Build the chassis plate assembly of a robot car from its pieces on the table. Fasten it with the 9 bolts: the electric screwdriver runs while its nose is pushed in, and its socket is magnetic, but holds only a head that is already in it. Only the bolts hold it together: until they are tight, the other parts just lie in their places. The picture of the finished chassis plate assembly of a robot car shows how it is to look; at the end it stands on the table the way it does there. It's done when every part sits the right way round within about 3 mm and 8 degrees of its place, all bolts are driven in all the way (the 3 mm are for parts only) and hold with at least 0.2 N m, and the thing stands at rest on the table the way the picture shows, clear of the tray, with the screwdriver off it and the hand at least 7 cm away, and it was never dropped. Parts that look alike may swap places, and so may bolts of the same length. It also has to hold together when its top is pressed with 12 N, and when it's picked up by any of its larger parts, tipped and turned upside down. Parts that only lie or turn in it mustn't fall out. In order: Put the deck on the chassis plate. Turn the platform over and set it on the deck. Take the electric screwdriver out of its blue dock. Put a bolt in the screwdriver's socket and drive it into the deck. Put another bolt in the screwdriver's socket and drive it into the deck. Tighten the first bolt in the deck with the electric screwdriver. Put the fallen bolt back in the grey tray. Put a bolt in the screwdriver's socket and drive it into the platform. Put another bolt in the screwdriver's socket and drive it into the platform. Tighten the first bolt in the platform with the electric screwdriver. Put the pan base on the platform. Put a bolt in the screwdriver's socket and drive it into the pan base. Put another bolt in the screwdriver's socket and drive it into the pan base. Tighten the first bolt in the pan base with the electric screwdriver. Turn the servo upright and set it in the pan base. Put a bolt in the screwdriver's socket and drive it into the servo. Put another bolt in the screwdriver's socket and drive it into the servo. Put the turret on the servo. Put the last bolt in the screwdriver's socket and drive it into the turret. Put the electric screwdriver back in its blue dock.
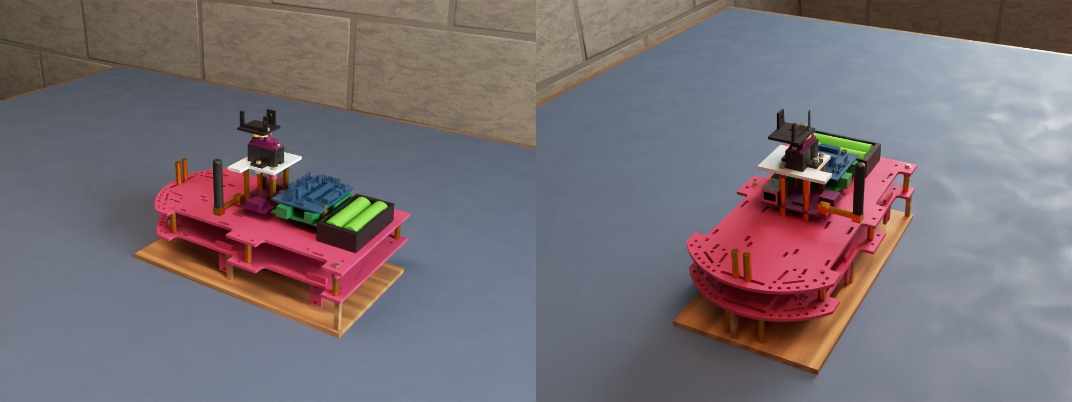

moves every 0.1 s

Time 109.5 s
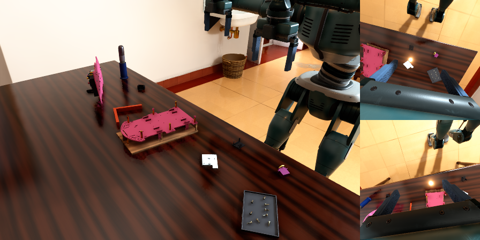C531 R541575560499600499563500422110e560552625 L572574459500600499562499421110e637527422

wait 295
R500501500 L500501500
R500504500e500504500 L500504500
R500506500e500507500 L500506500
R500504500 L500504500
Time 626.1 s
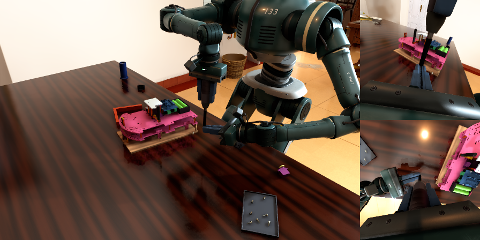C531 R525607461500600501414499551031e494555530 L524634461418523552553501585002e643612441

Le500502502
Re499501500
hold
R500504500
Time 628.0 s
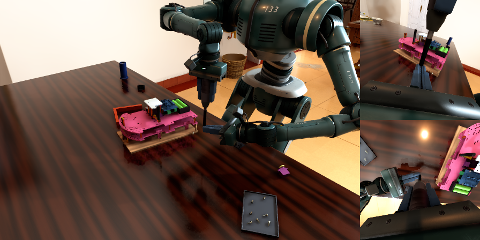C531 R525606461500600501414499552031e494553530 L524634461417523552553501585001e643612443

hold
hold
hold
hold
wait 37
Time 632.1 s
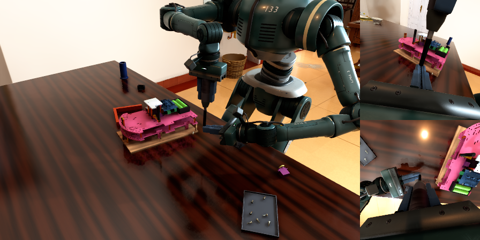C531 R525606461500600501414499552031e494553530 L524634461417523552553501585001e643612443

hold
hold
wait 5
L500499500500500500514
R500500500 L500499500500500500509
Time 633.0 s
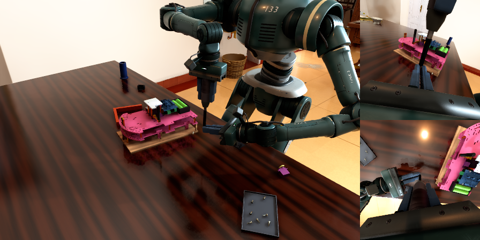C531 R524606461500600501414499552031e494553530 L524634461418523552553501585009e643611443

hold
R501499501
R500497500
R500493500
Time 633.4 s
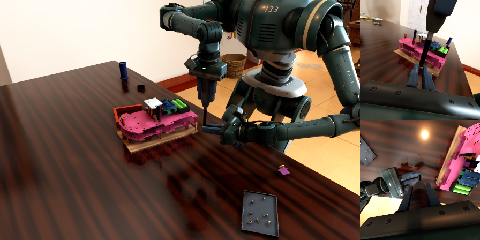C531 R525606461500600501414500552031e493553530 L523634461417523552553501585010e643611443

R500490502
R498486508 L503500499
R495484518 L505499498
R492490532
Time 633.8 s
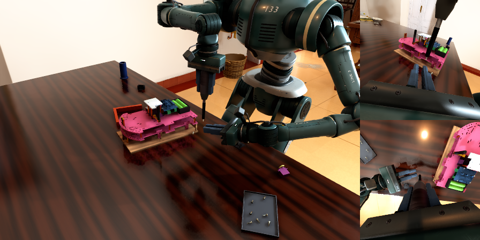C531 R523600467500600501414500552031e491551534 L525634460417523552553501585010e644611443

R490499544 L501500499
R488504548
R489505546
R491506539
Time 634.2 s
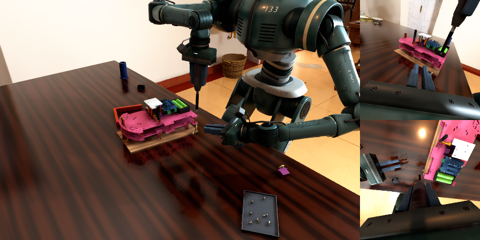C531 R519602486500600500414500552031e481552550 L525634460417523552553501585010e644611443

R493508531
R495510519
R498511507
R500507501
